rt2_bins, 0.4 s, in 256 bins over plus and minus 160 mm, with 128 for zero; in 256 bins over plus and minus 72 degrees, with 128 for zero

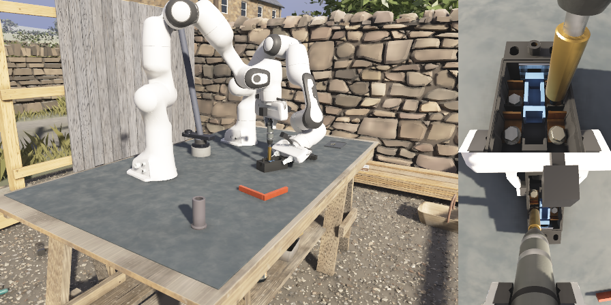R 389 4 201, 2 1 -100, 89 -46 1, 31. L 426 36 39, -40 -80 -44, -89 45 0, 61. Camera 1057 -1378 490, -52 81 -27, 84 54 2

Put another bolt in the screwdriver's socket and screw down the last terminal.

0 128 128 124 128 128 128 255 128 128 128 128 128 128 94
